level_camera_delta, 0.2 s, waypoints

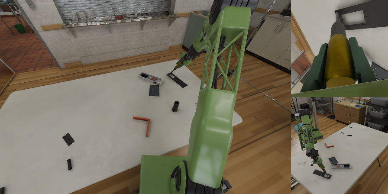R 318 596 952, -36 85 37, 41 51 -76, 34. Base. Head 2 48. Camera 747, 0 74 67, 100 0 0

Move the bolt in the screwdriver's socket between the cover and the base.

R501500499501500500466
